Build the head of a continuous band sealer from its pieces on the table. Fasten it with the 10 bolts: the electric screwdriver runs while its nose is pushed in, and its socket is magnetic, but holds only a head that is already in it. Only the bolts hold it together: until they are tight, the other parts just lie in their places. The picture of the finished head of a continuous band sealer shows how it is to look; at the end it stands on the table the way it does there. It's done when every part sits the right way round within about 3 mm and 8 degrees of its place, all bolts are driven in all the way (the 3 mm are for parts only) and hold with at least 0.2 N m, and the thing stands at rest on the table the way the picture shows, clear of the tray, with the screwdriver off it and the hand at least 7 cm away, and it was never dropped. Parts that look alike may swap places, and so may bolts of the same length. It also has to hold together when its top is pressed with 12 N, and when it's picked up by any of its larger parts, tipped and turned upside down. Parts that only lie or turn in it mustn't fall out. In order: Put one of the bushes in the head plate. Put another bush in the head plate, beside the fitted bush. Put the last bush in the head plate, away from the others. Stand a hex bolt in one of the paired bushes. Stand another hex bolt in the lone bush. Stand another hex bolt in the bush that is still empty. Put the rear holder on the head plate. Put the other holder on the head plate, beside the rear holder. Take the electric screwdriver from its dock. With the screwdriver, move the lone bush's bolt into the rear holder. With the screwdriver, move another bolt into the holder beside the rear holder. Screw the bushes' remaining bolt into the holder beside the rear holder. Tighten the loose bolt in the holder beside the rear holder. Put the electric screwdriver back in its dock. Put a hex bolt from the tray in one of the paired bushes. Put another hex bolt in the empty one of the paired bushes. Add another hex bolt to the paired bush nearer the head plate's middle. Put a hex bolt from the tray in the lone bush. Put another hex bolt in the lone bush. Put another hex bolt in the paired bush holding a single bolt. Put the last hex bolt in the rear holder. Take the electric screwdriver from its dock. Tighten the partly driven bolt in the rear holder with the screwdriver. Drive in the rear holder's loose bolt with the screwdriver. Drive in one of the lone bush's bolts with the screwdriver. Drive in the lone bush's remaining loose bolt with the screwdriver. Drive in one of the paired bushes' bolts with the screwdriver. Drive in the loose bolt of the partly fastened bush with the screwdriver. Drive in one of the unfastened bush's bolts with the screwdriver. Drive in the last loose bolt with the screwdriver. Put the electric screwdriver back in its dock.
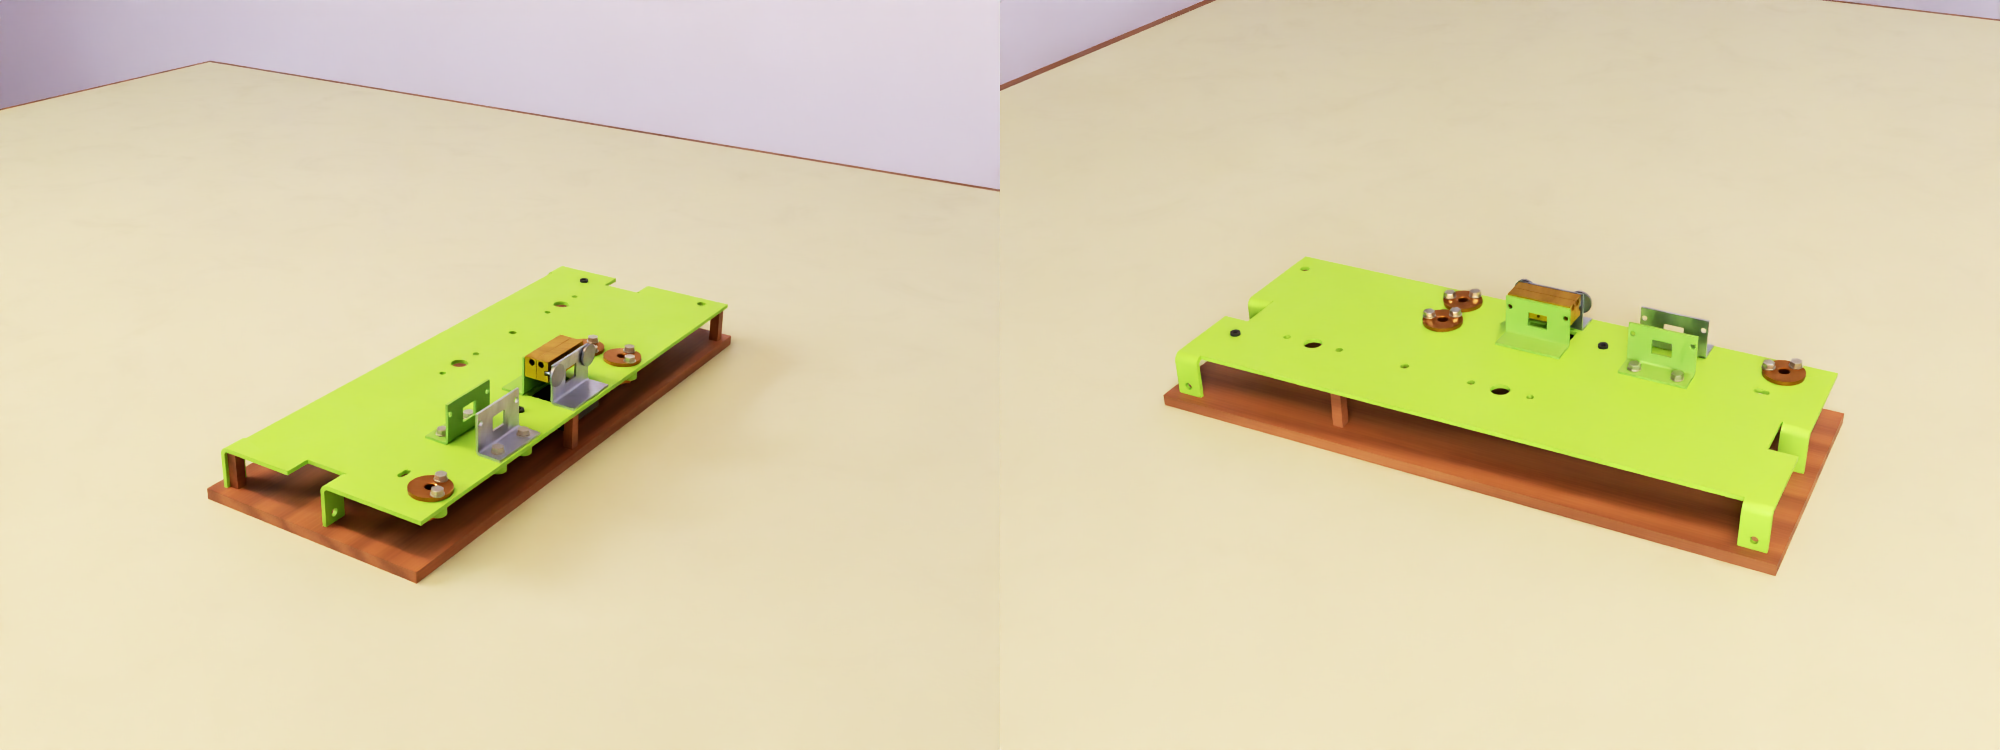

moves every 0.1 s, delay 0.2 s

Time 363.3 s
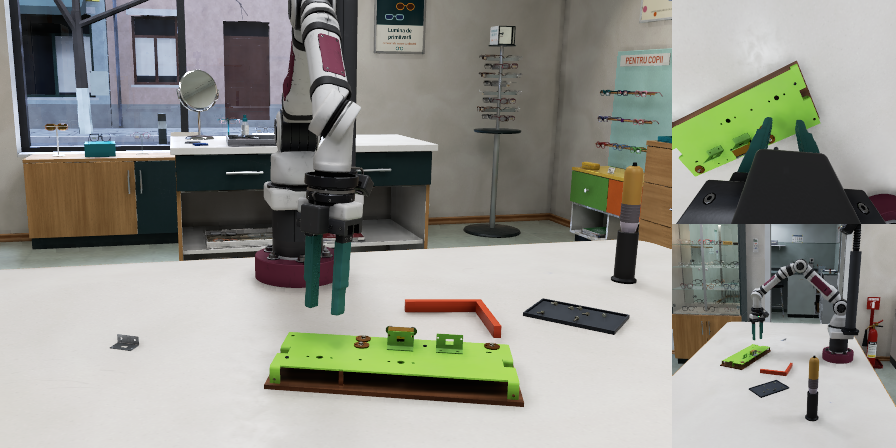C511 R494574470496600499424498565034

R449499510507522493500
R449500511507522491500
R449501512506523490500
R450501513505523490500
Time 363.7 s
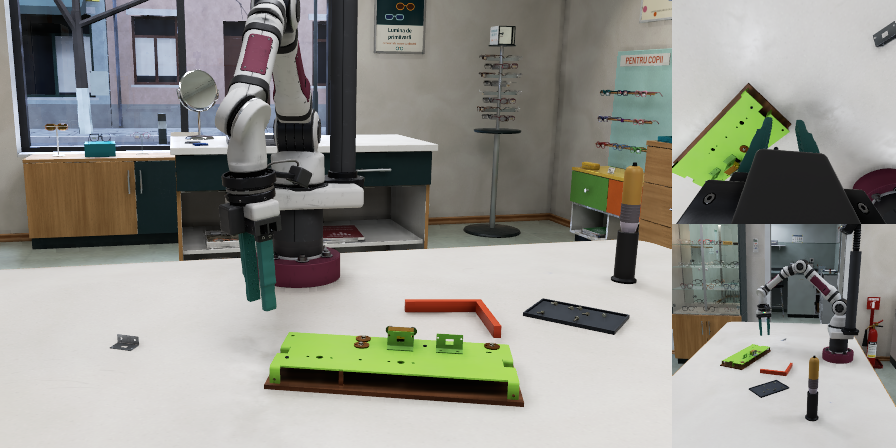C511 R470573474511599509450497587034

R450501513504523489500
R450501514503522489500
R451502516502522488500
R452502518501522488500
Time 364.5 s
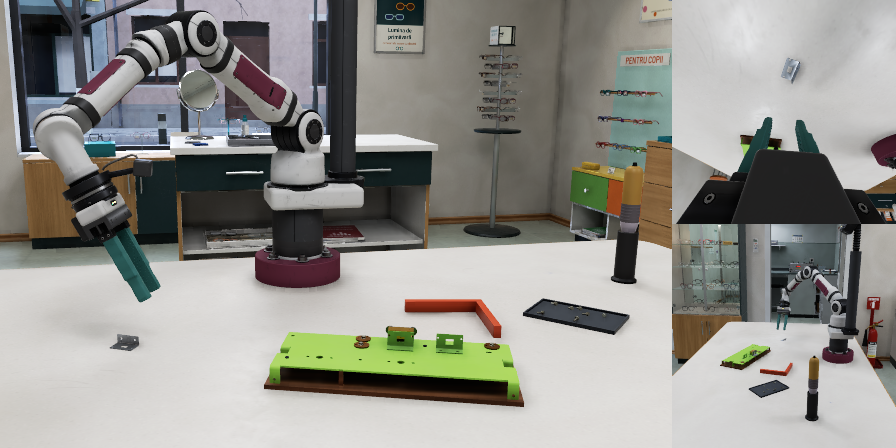C511 R430574487550587495512499599034

R478510507498510495500
R486511504499506497500
R492510503
R497508501500501500500
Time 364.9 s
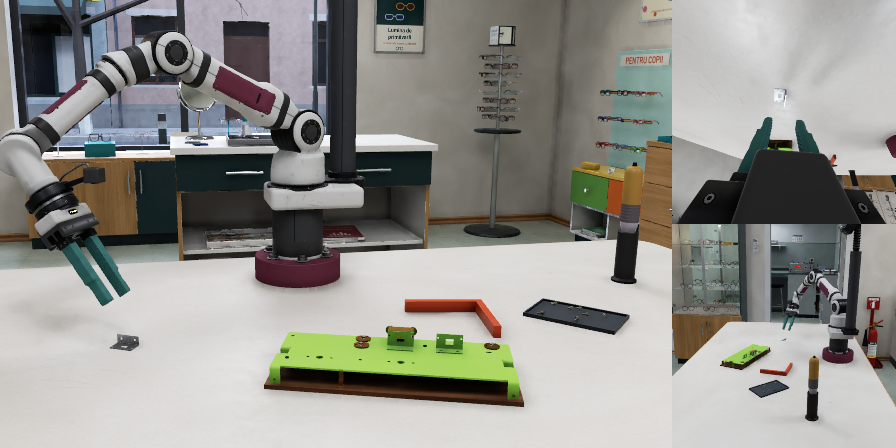C511 R420578491556581484528500596034

R499506500
hold
hold
hold
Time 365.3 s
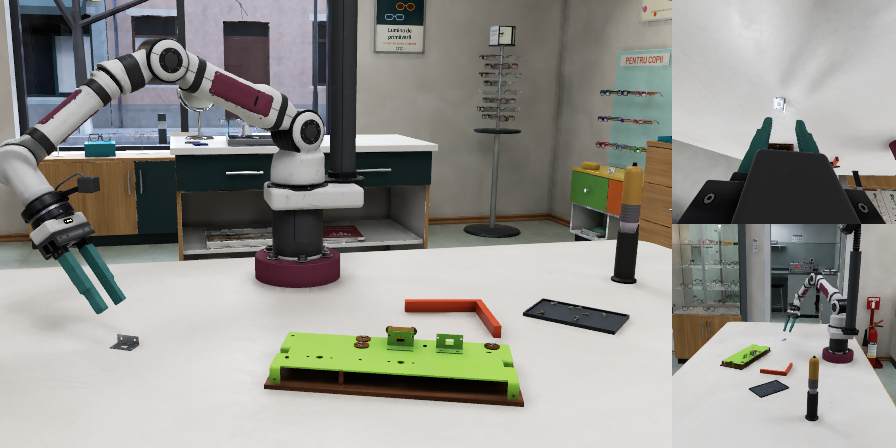C511 R419581491556581483529500596034

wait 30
R500500500500500500478
R501502498500500499500
R502505496499500497500
R503508493499500497500
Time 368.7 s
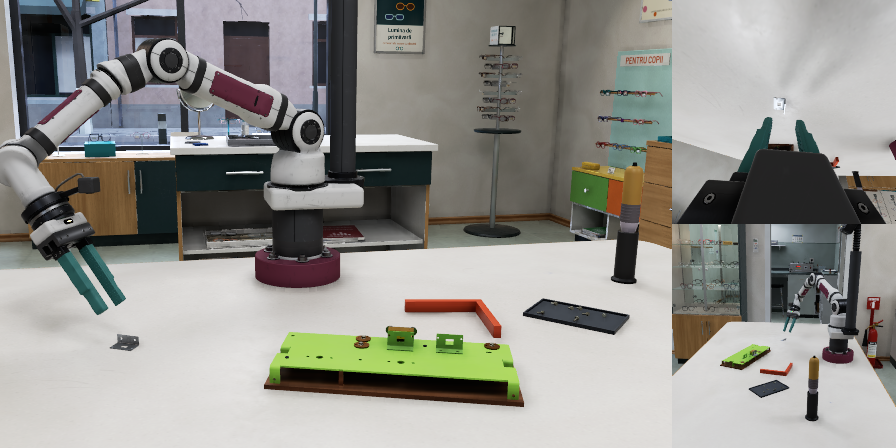C511 R419581491556581483529500596025

R502510491499500496500
R503513491499500496500
R505515491498499496500
R506514492498500497500
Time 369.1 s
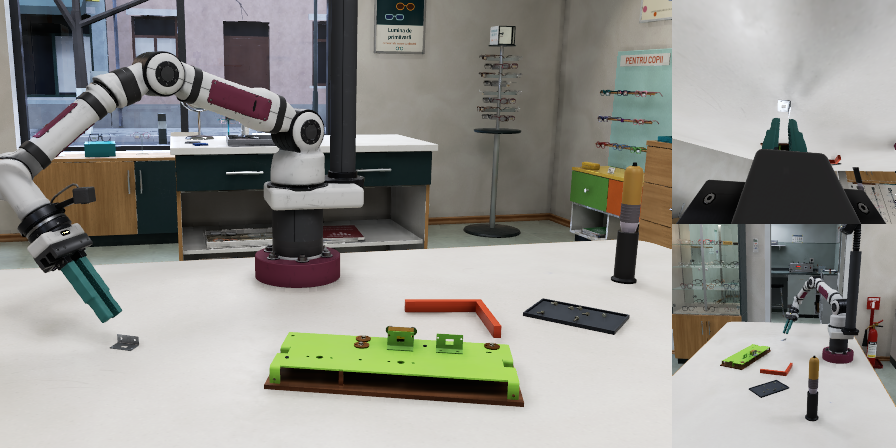C511 R420584488560578483528499596012

R505512494499500498500
R503509497499500499500
R502506498499500499500
R501505499
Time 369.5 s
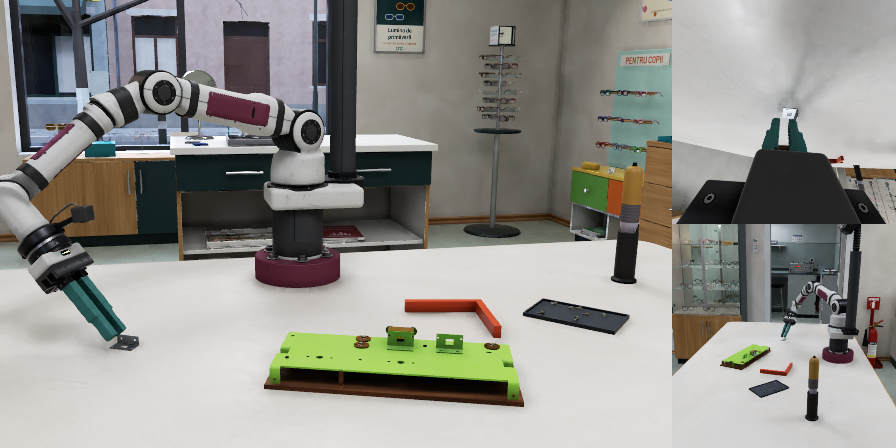C511 R422590485564575482528500596012

R501504499
R501503499
R501502499
hold
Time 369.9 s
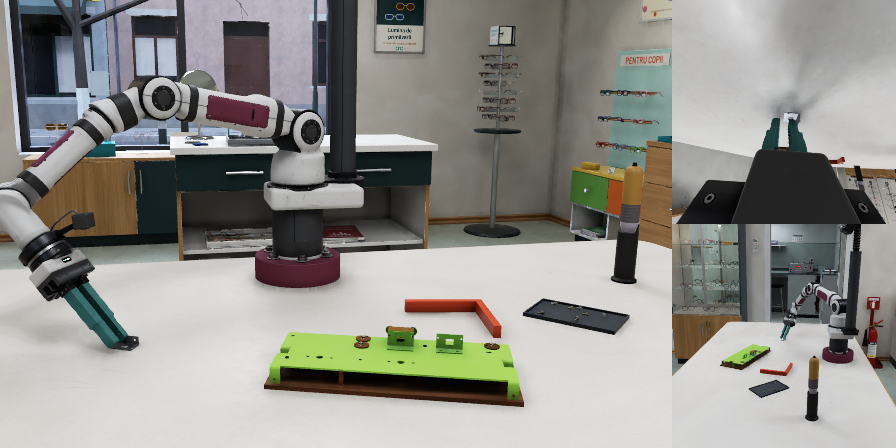C511 R423592485564574481528500596012

R500501499
R500501500500500500488
R500500500
hold
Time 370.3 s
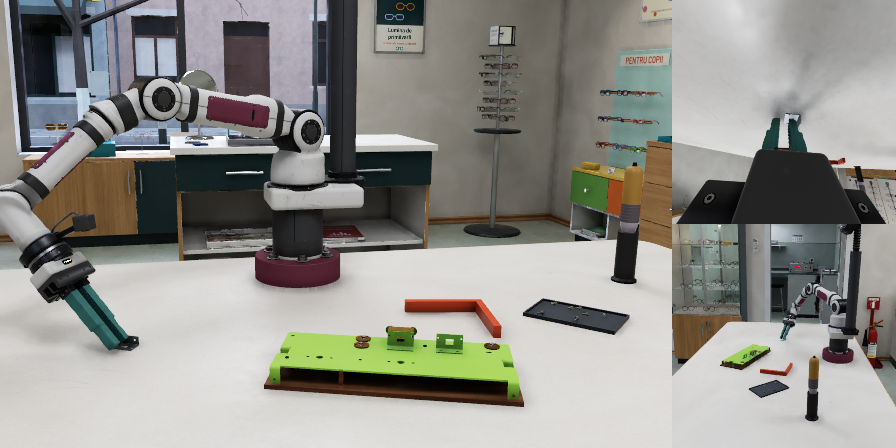C511 R423592484564574481528500596012

hold
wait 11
R500499500
R501498500
R501497500
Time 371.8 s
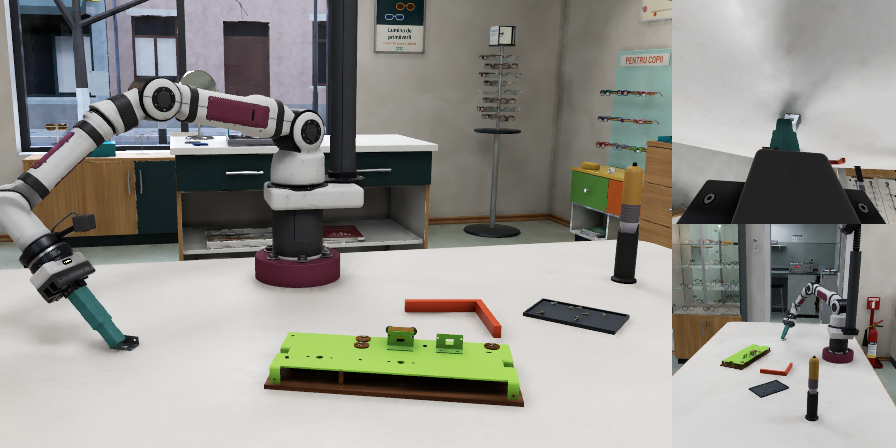C511 R423592484564574481528500596000

R500495501
R501492501502500500500
R502489501503500501500
R505490501508500502500
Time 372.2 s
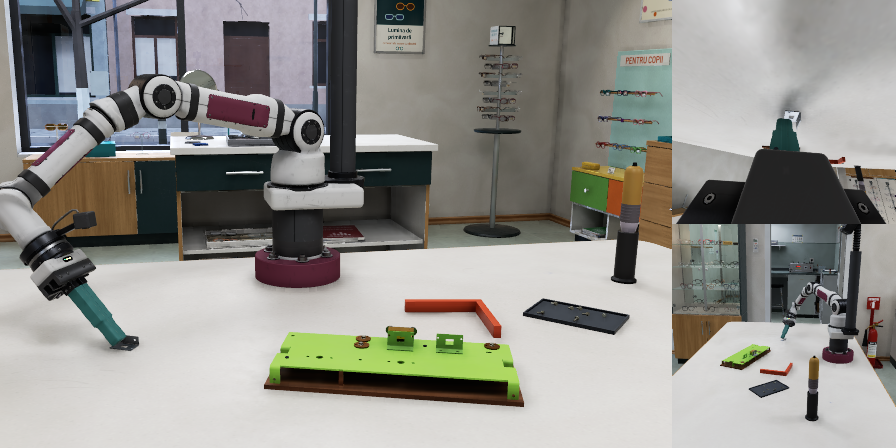C511 R423590485564574481528500596000

R509492502515501504500
R513496504523502507500
R514498505528502511500
R515500504529503515500
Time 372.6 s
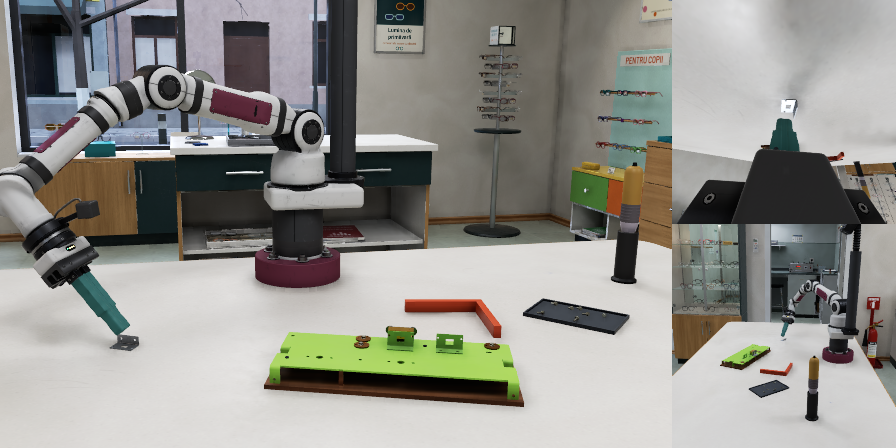C511 R426587485561579493529486595000

R516501504528504518500
R515500505526505521500
R515499505524505523500
R514498505521506525500
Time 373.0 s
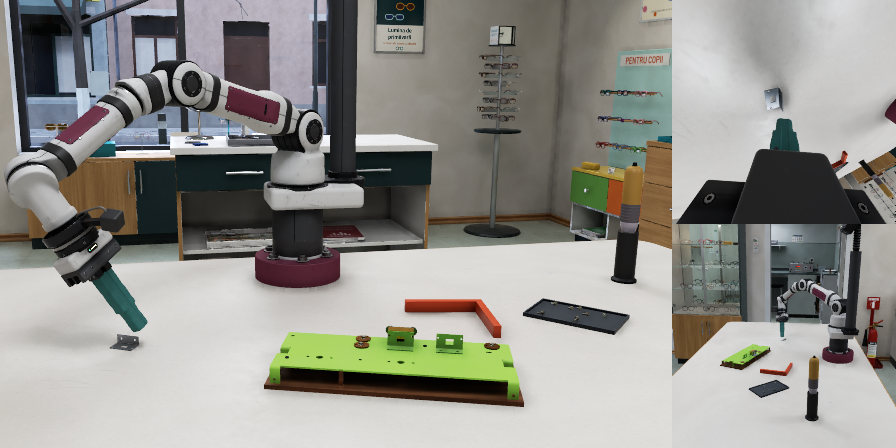C511 R431587487545587521538460583000

R513498505519506527500
R513498504517505529500
R513498503514504530500
R511498502511503531500
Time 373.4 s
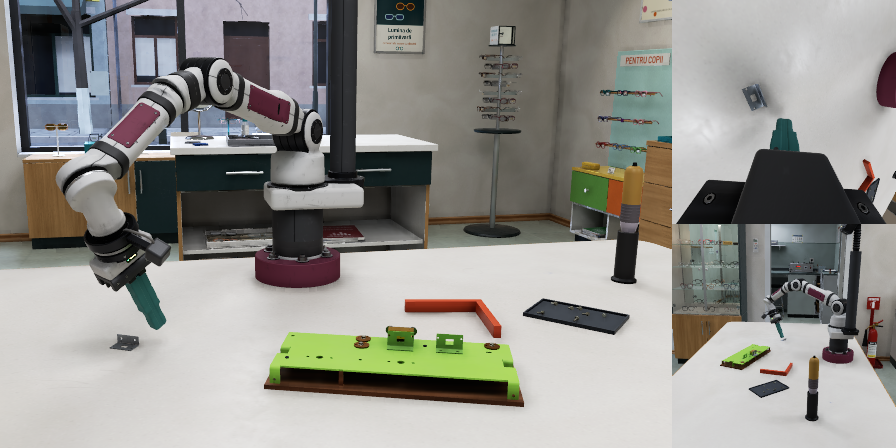C511 R437586489516587546561454565000

R510498501508503531500
R509498501505502527500
R508499501503501522500
R506502501502500517500
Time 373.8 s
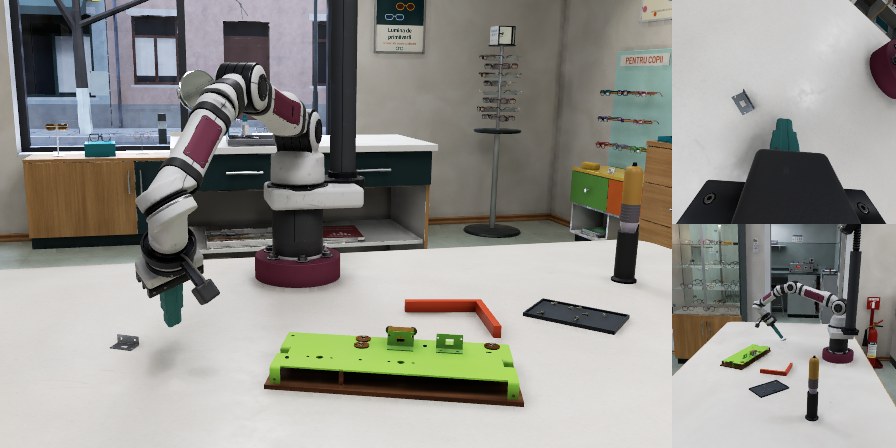C511 R442585490482578560580476555000

R504505500501499512500
R503507500500500508500
R502509501500500504500
R501508501500500502500
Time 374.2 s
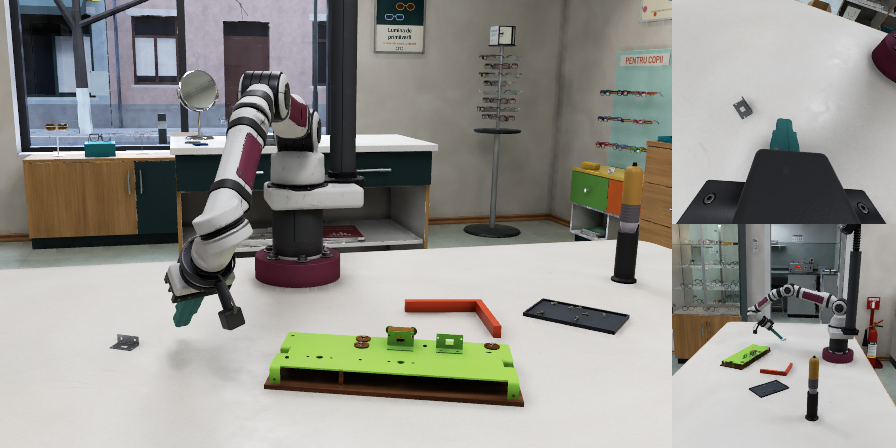C511 R445586490462568562584497555000

R501506499
R500505499
R500504499
hold
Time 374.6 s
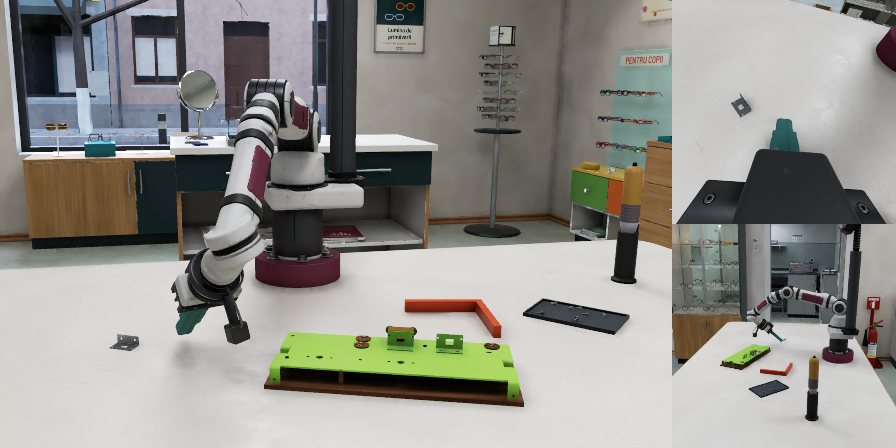C511 R445589490460567562584500554000

R500502500
hold
hold
hold
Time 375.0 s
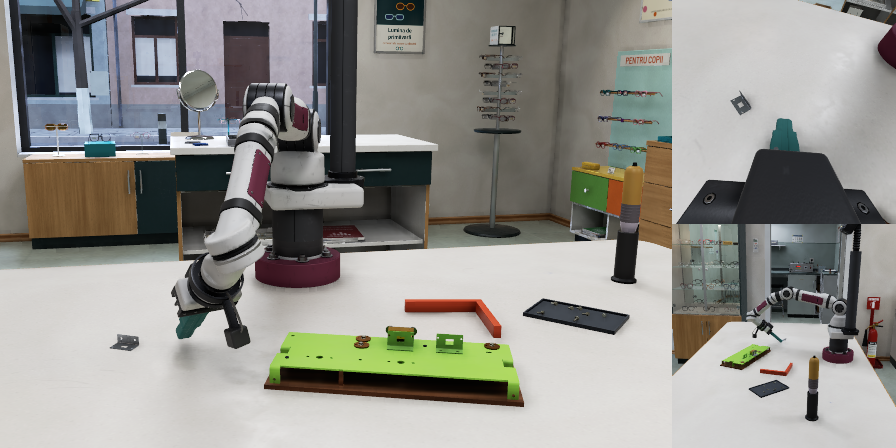C511 R445590490460567562584500554000

hold
hold
hold
R500500500500500500514
R500500500500500500512
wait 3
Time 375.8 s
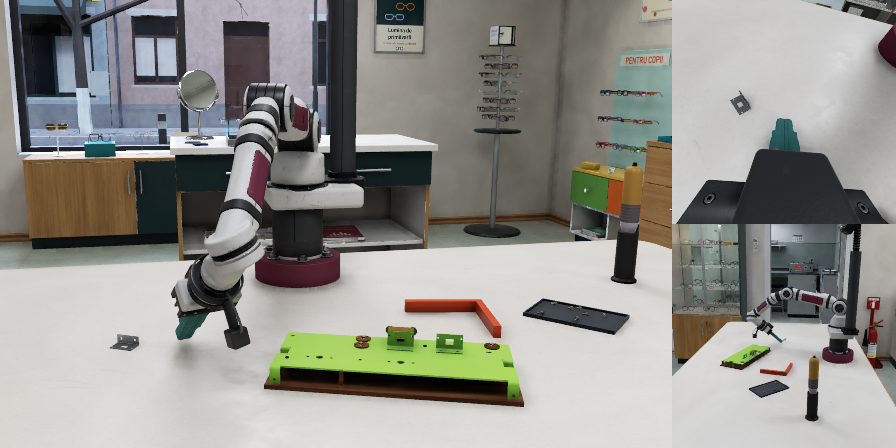C511 R445590490460567562584500554013

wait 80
R500500500500500500522
R501499499
R501498499
R501497499
R501495498
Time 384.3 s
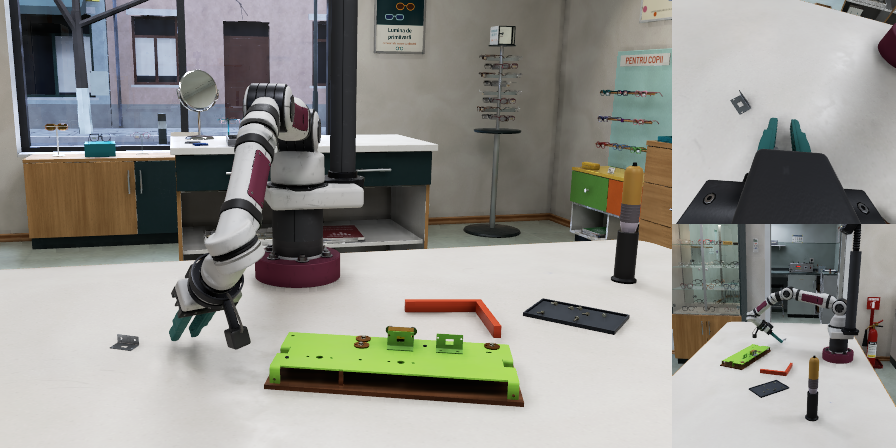C511 R445590490460567562584500554033

R502492497500500499500
R502490495500500497500
R499490496500499490500
R495491498500499483500
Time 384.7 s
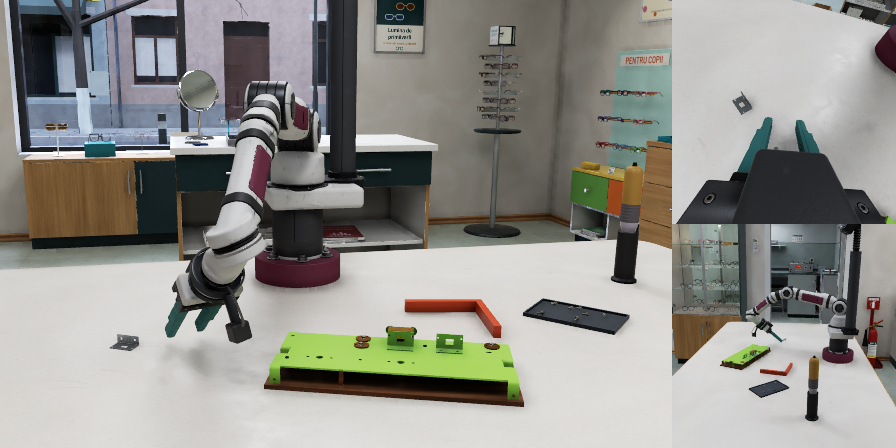C511 R446587489461568562584498554034

R491494500499498475500
R488497501497497470500
R486499502493496468500
R485499502490495468500
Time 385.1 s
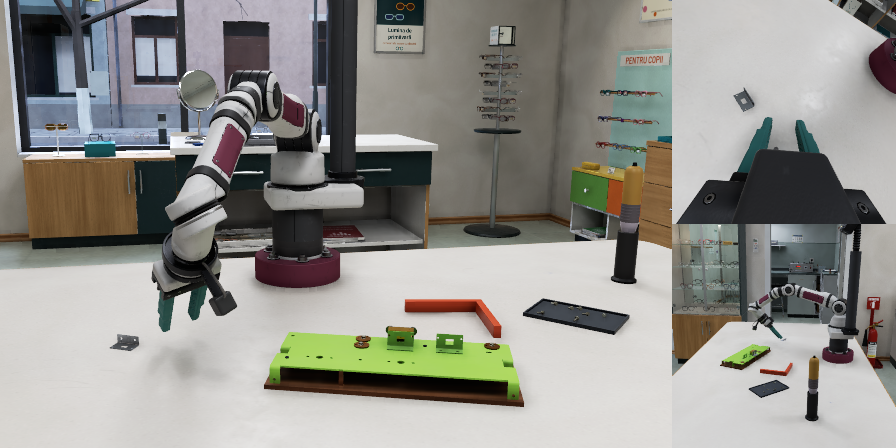C511 R443584488479577561579477557034

R485498503487494470500
R485497504484494471500
R484497503481494473500
R483496502479495475500
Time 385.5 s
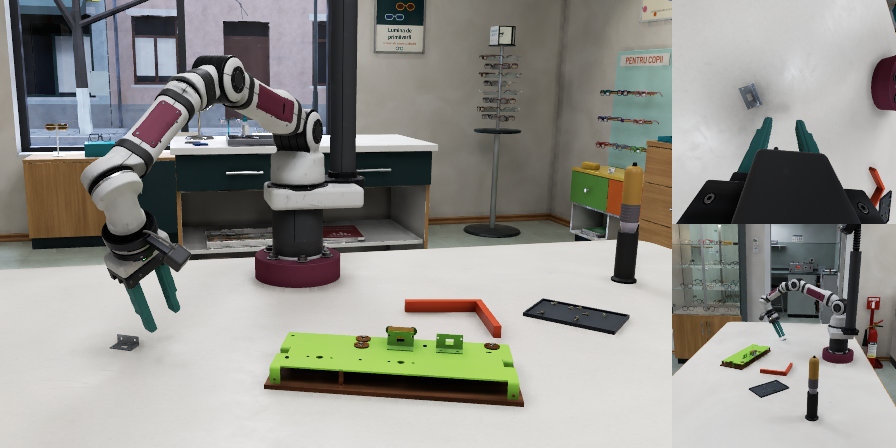C511 R437584489512587547558455568034

R482496502477495478500
R481496501474495480500
R480495502472495484500
R480494502472496488500
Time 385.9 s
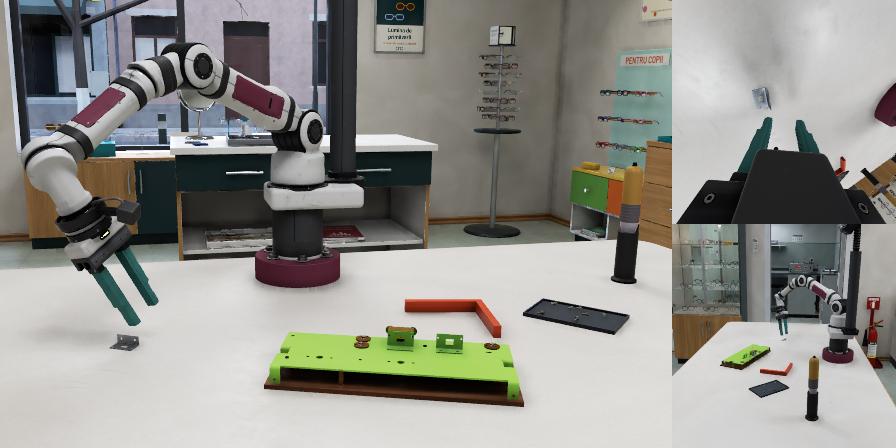C511 R429582490544588517535466587034

R482496502476498492500
R485501501482499495500
R490506500488500497500
R495510500493500499500
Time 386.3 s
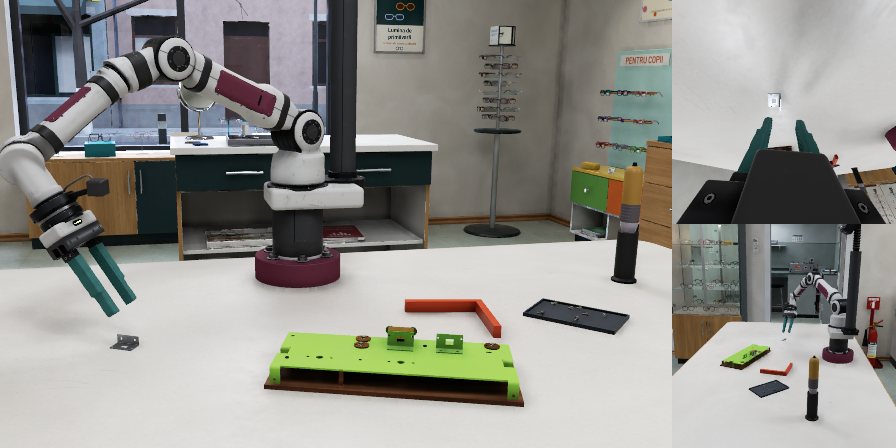C511 R422581491555583491529491595034

R498509500497500500500
R499507500498500500500
R500504500
R500502500500500500500
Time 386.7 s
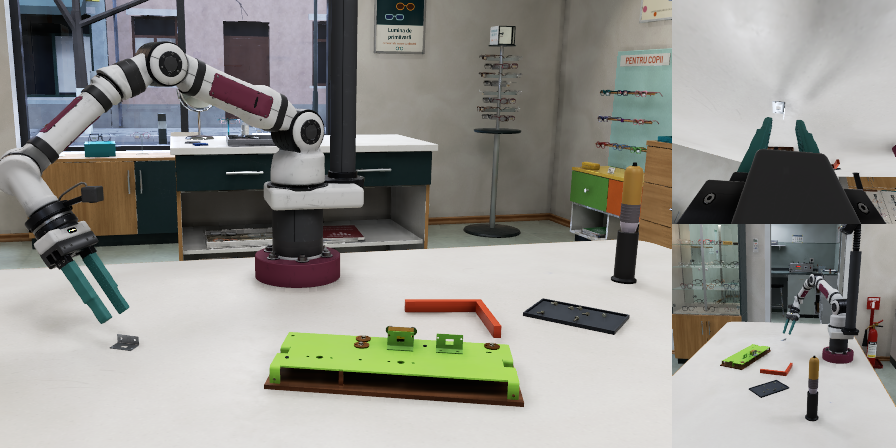C511 R420584491556581483529500596034

hold
hold
hold
hold
hold
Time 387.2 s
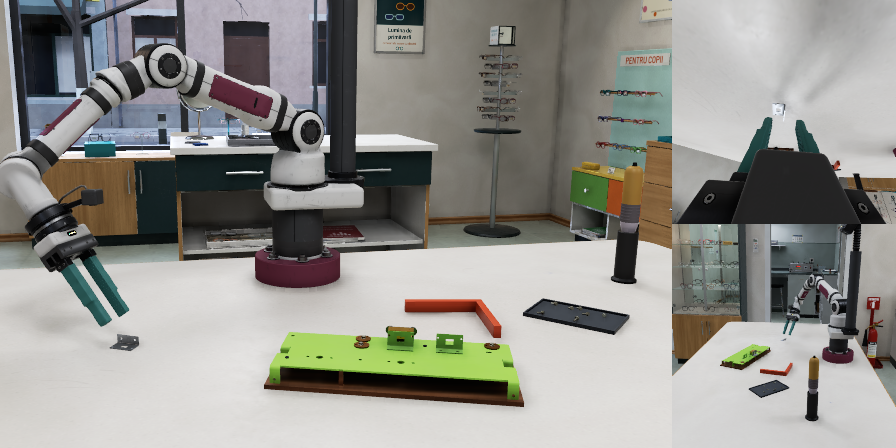C511 R420585491556581483529500596034

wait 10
R501501500500500500478
R502504499
R503506499
R503508499
R503509500
R503509499
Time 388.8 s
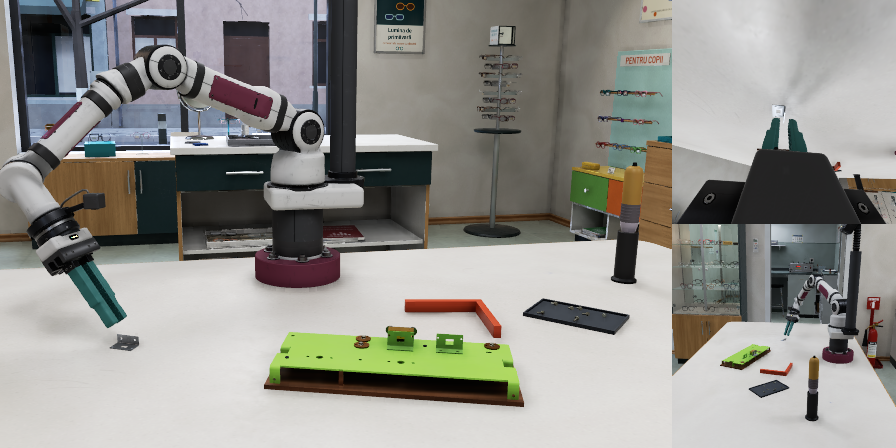C511 R421587491556581483529500596012

R503508499
R503507499
R503505500
R502504500
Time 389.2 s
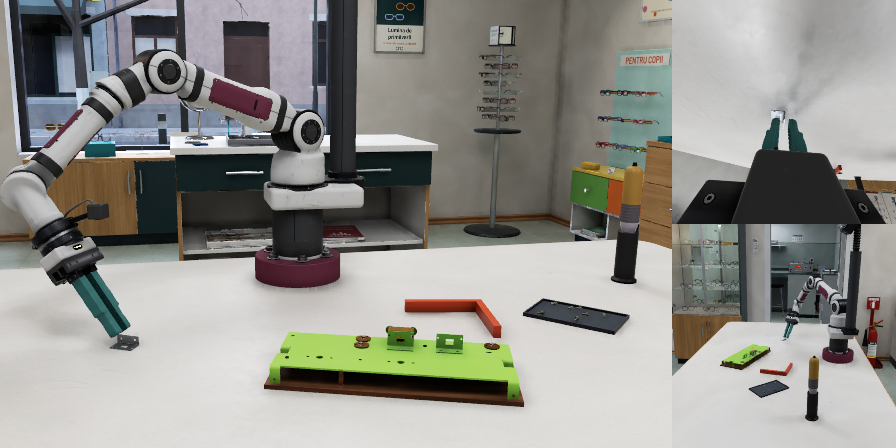C511 R422591490556581483529500596012

R501503500
R501503500
hold
R500501500
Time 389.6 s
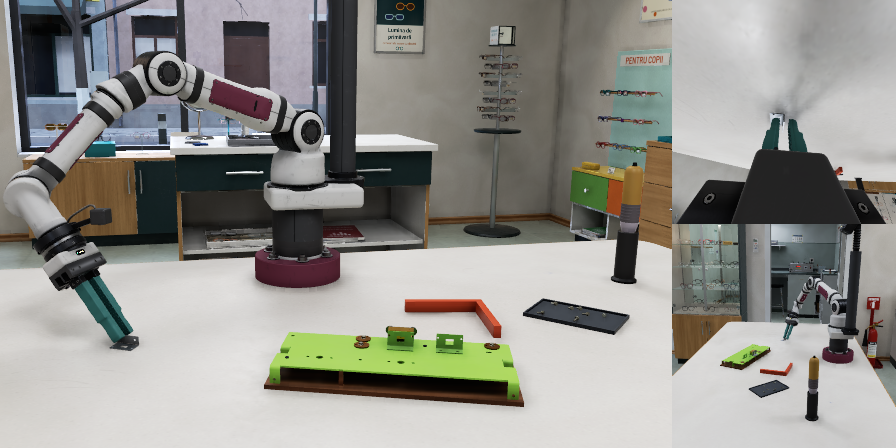C511 R423592490556581483529500596012

R500501500500500500488
hold
hold
hold
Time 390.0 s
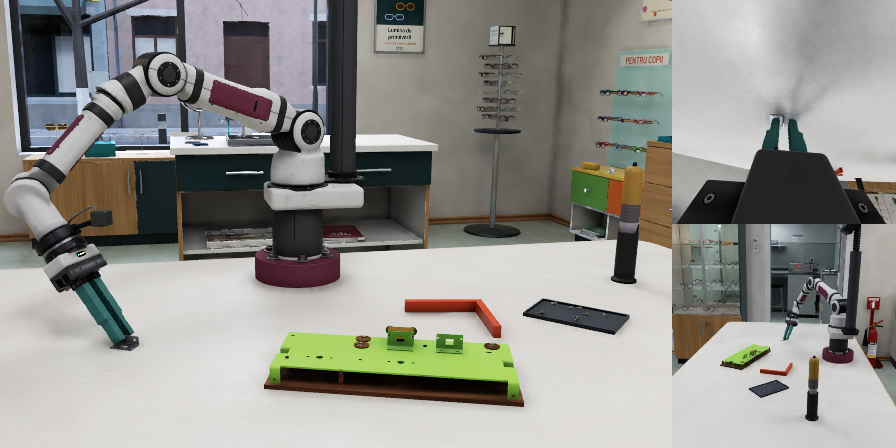C511 R423593490556581483529500596003

hold
hold
hold
hold
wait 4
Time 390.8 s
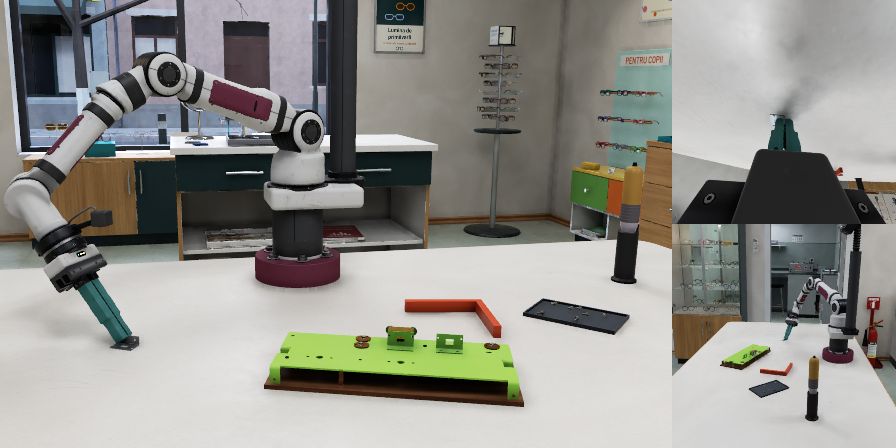C511 R423593490556581483529500596002

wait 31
R500499500
R500498500
R500496500
R500495500
R501492500502499501500
R503488500504499502500
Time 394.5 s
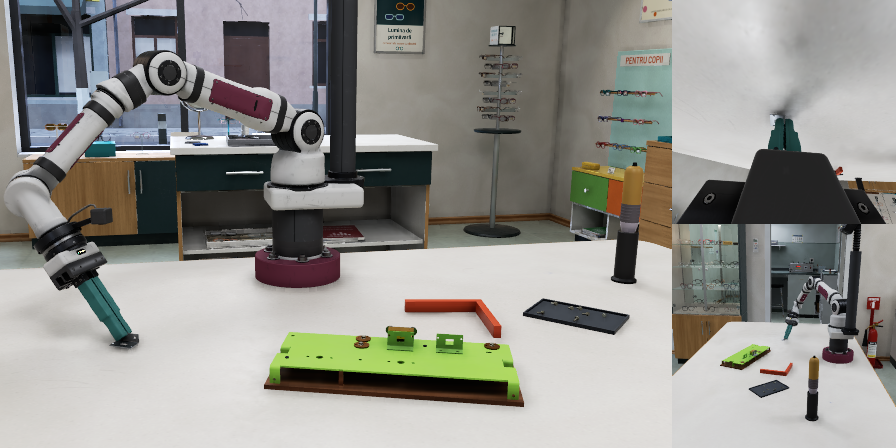C511 R423591490556581483529500596002

R506488501509498505500
R510491503515498509500
R513494504521497514500
R515496504524497519500
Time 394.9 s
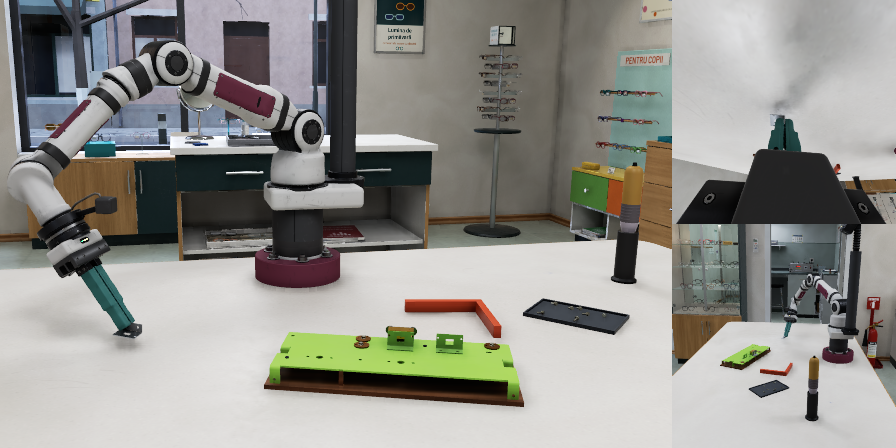C511 R425587491550586495527490596002

R515497503524497523500
R515496502522498525500
R514496501518498528500
R513495500515497530500
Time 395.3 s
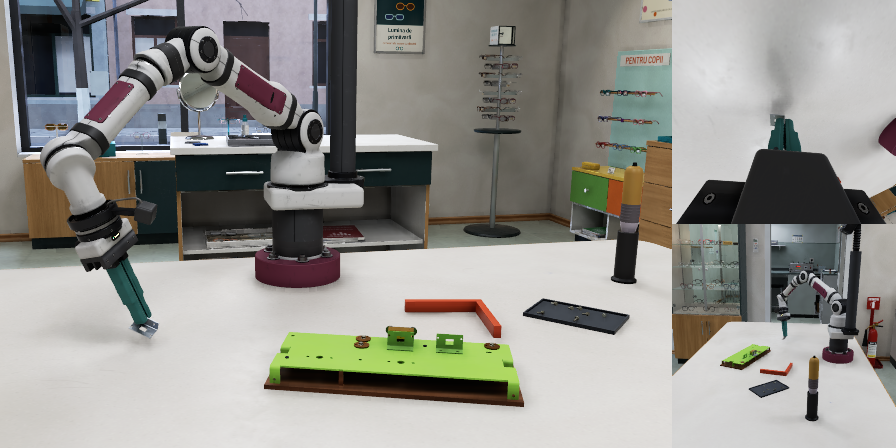C511 R432585492521594526531468590002

R512494500512496531500
R512493500509495532500
R512492499504493532500
R512492499501492532500
